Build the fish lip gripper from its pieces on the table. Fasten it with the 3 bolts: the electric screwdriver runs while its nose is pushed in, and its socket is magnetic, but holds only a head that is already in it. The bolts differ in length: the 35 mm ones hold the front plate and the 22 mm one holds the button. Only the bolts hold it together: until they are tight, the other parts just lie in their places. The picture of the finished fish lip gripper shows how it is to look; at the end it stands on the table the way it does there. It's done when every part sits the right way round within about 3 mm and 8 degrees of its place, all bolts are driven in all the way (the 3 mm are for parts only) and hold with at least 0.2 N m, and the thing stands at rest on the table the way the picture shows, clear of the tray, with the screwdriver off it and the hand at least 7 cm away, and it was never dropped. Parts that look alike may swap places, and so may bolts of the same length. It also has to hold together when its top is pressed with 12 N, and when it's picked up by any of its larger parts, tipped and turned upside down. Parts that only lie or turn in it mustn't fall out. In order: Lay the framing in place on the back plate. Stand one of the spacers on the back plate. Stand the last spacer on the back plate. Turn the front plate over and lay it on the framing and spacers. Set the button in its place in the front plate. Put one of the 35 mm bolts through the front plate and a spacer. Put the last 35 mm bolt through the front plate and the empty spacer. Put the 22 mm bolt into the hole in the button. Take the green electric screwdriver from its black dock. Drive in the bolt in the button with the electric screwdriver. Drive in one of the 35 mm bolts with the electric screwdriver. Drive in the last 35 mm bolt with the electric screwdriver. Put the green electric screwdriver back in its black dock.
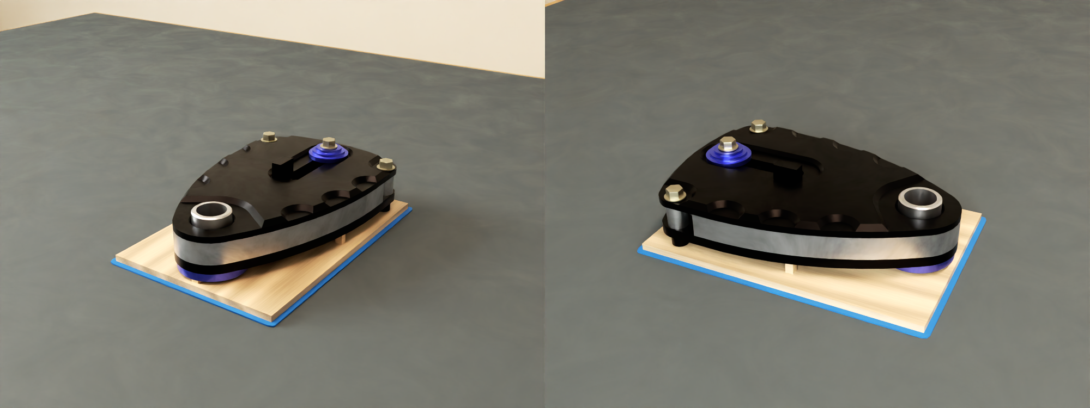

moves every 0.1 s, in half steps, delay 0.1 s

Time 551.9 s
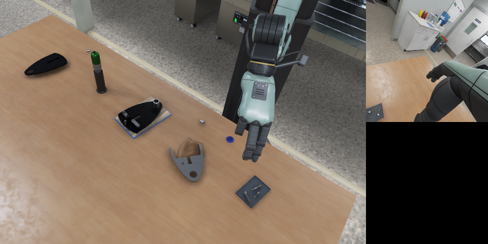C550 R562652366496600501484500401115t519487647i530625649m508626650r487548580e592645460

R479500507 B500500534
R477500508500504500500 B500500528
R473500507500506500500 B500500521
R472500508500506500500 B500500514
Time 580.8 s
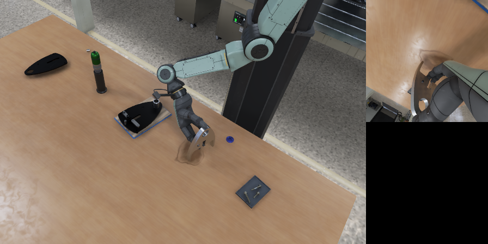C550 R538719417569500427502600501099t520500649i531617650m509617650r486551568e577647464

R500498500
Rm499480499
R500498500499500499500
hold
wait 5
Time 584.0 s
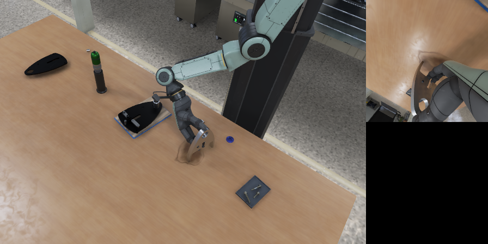C550 R538723417570500428502600501099t520500649i530617650m508617650r486551568e574646464

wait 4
Rt502534499
hold
Rt501519501i500491501m500489500
Rt500502500i500499500m500499500
Rt500499500i500501500m500501500
R500500500
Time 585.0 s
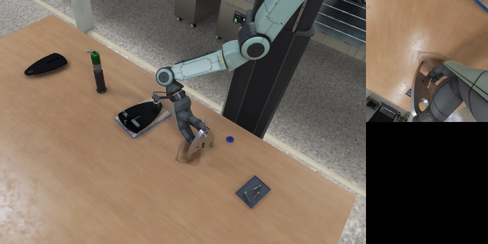C550 R538723417570500428502600501101t519498649i530618650m508618650r486551568e574646464

Rt500500501i500500501m500501500
Rt500499500i500501500
Rt500496500i500500501m500504500
Rt501491499i500504499m500506500r500498505
Rt501491499i500505499r501497508
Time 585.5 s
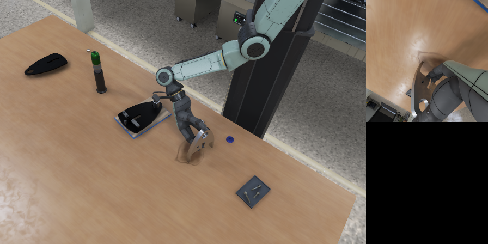C550 R538723417570500428502600501111t519492649i530621650m508623650r486551569e574646464

Rr501497508
Rr500499506
Rr500500504
R499500501
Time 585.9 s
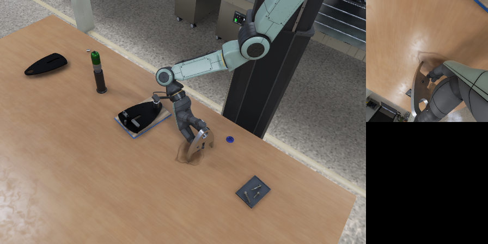C550 R538723417570500428502600501115t520487647i530625649m508625650r486548578e574646464

R493500507
R486500517r500500501
R476498527500498503500
R470494529501498504500
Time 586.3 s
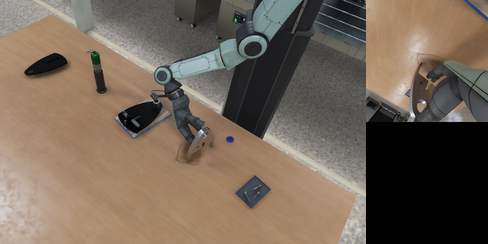C550 R534723421570500429501600501115t520487647i530625649m508625650r487548580e570645465

R470490524504496510500
R476484513507492516500
R480476497510488524500
R485470487511488528500
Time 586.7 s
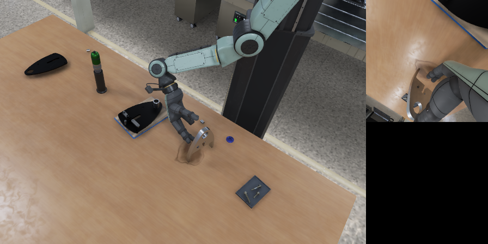C550 R528720424573512433488599506115t520487647i530625649m508625650r487548580e571645465

R486468483511486531500
R485470481510486530500
R485472479510484530500
R482474476508482531500
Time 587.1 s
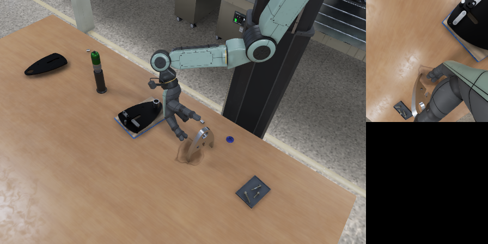C550 R525715422574533442467594511115t520487647i530625649m508625650r487548580e578647463

R482476473507482530500
R482480473507482527500
R483482474507482527500
R482482473507482527500
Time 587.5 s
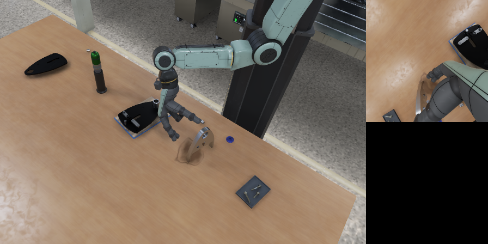C550 R520711416571555457443581510115t520487647i530625649m508625650r487548580e583648460

R483482472507480527500
R483482469507478527500
R485484467507478527500
R485486467507476527500
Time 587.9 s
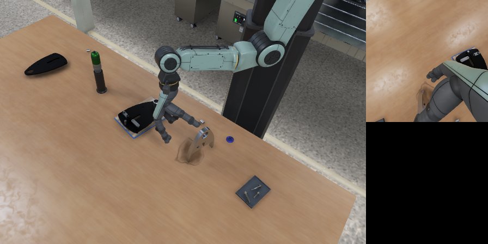C550 R515708410564572472426567504115t520487647i530625649m508626650r487548580e585649458

R486486469505474526500
R485486470505474526500
R486488469507474524500
R489490469505474523500
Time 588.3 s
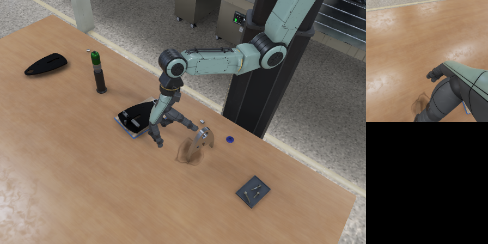C550 R511706404553584488415552490115t520487647i530625649m508626650r487548580e585648456

R490492470504472521500
R493492473505472520500
R495492474507472518500
R497492475507472518500
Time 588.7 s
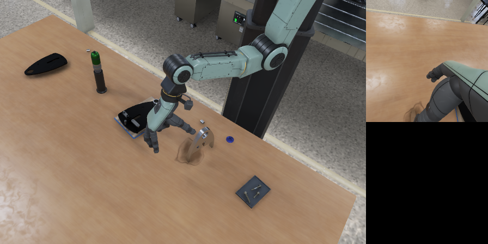C550 R508705399542591500412540475115t520487647i530625649m508626650r487548580e585648455

R499494476508470517500
R500496477508468517500
R503496477508468514500
R506496480510468513500
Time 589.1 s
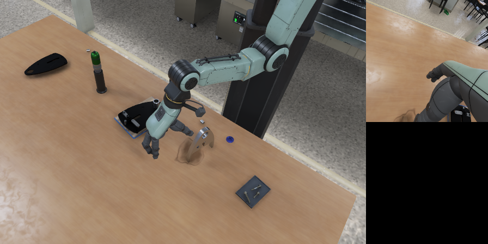C550 R507703394526595516416531454115t520487647i530625649m508626650r487548580e586648452

R507498482511466511500
R510500485513466510500
R513500487513468510500
R516502487514468509500
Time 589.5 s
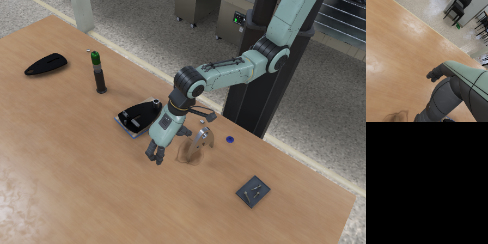C550 R508703391512595530428529437115t520487647i530625649m508626650r487548580e586648451

R517504492514470506500
R518504493516470504500
R521504496517468503500
R525506497518468504500
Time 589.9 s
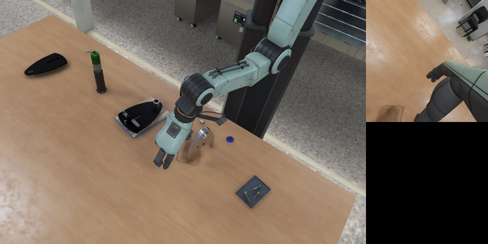C550 R512703389499590543444535425115t520487647i530625649m508626650r487548580e587648449

R527508502520470503500
R528508503521470502500
R530508505523470500500
R530510505523472500500
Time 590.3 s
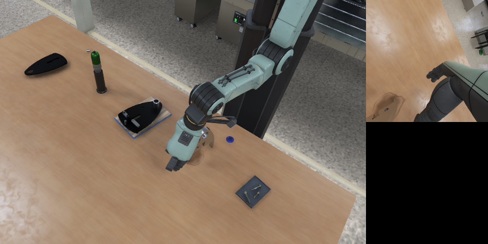C550 R517705391486582555461547420115t520487647i530625649m508626650r487548580e589648448

R531512506524474499500
R532512507525474500500
R532512510527474499500
R534512512527476499500
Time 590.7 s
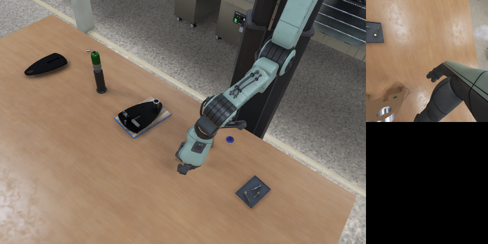C550 R524707393473571566478562425115t520487647i530625649m508626650r487548580e591648447

R531514512527478499500
R531516512527478499500
R531516512528480500500
R532518513530480499500
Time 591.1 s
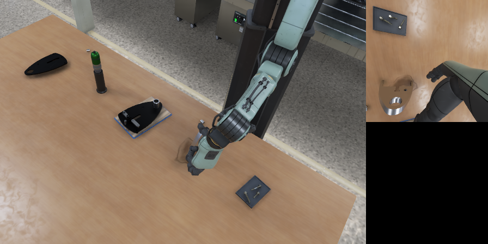C550 R530710396461555574489577437115t520487647i530625649m508626650r487548580e593648446

R532520513530480499500
R532522516531482500500
R530522516531482500500
R528524514531484500500
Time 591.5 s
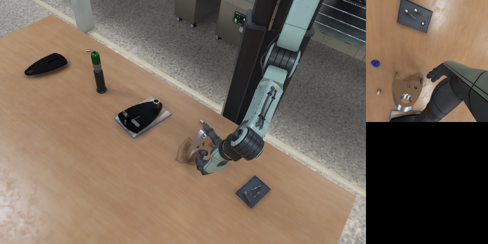C550 R537713400450537578497590456115t520487647i530625649m508626650r487548580e594648443

R524526513533484502500
R523528512533486502500
R520530511531488500500
R518530510530488502500
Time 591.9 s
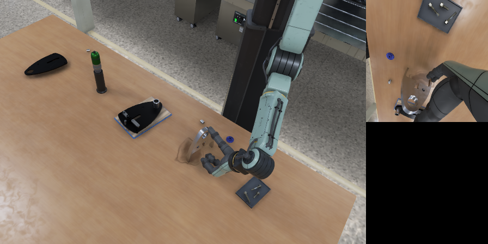C550 R541719403441516579500598480115t520487647i530625649m508626650r487548580e594646435

R517528509527488502500
R514522509521492502500
R508514506514494500500
R504508504507496499500
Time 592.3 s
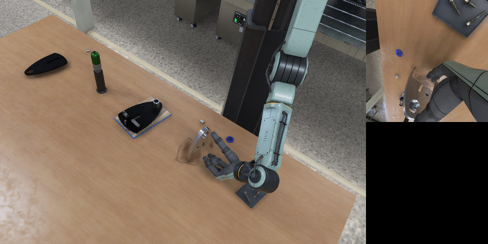C550 R544722405435501576498600497115t520487647i530625649m508626650r487548580e594643427

hold
hold
hold
R500502500
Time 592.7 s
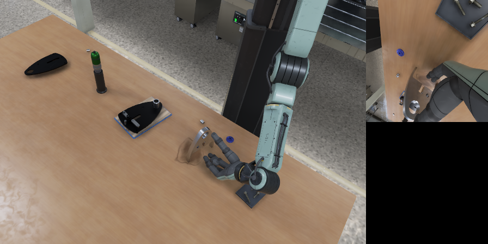C550 R544723405435500576499600498115t520487647i530625649m508626650r487548580e594642425

hold
R500500500
hold
hold
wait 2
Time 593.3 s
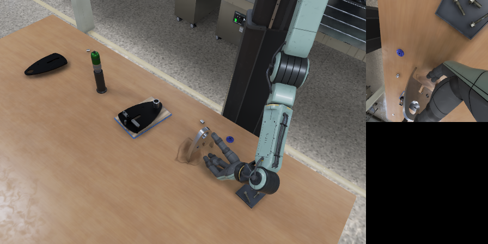C550 R544723405435501576499600498115t520487647i530625649m508626650r487548580e594642425

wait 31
R497500506
R493500510
R487500515
R483498520
R480500528
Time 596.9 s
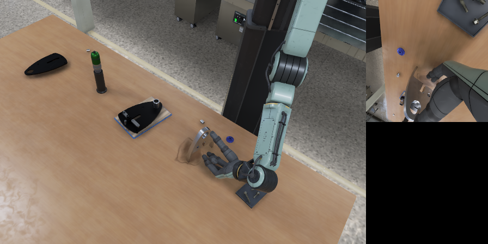C550 R542723408435501576499600498115t520487647i530625649m508626650r487548580e594644429

R480500531
R484500521
R489500514
R493500507
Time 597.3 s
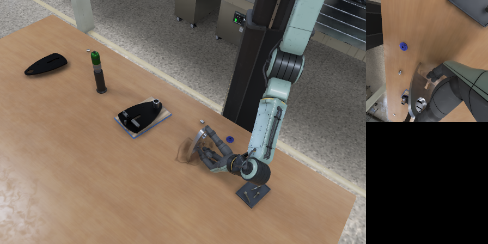C550 R538723413435501576499600498115t520487647i530625649m508626650r487548580e594645434

R497500506
hold
hold
Rt500501500i500499500m500499500
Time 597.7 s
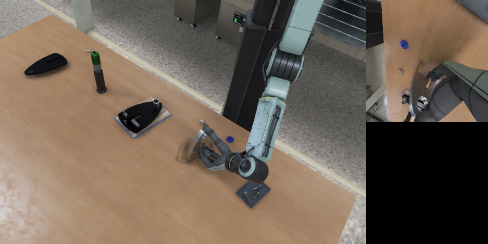C550 R537723414435501576499600498115t520487647i530625649m508626650r487548580e594646435

Rt499504501i500496501m500495500
Rt499506501i500494500
Rt500509501i500494500m500495500
Ri500495500m500495500
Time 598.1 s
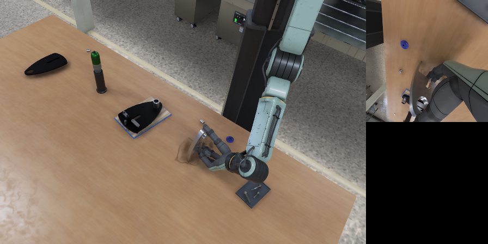C550 R537723414435501576499600498109t519492648i530619650m508621650r487548580e594646435

Rt500505500i500499500m500495500
Rt500499500m500495500
R500500500t500509501i500494501r500500499
Rt501522502i500487502m500490501r500500497
Rt501535501i499482502m500484500r500500496
Rt501535500i499482502m500484500r500500496
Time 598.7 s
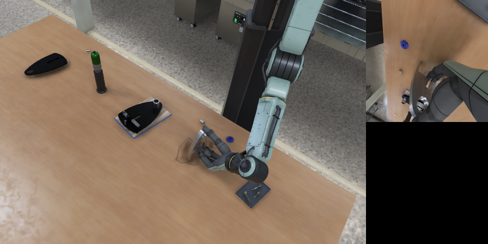C550 R537723414435501576499600498100t520498649i531616650m508617650r487548578e594646435

Ri499482502m500483500r500500496
Rm500483499r500500497
Rr500501497
Rr500501497
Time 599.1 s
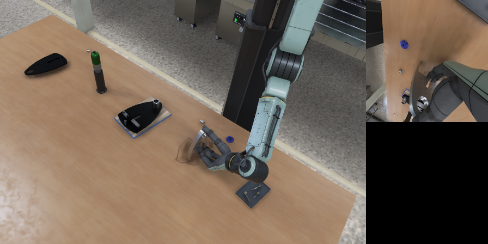C550 R537723414435501576499600498099t520498649i530616650m508616650r487548573e594646435

Rr500501497
Rr500501497
Rr500501498
Rr500501498
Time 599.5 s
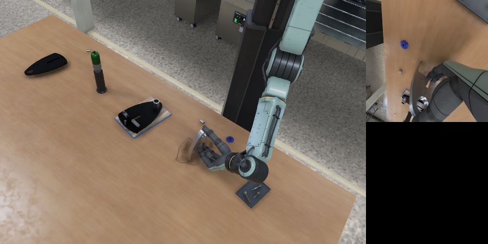C550 R537723414435501576499600498099t520498649i530616650m508616650r487550569e594646435

Rr500502499
hold
hold
hold
hold
hold
hold
hold
hold
hold
hold
hold
hold
hold
hold
Rt502534500
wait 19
R500496500
R500490500
R497480503
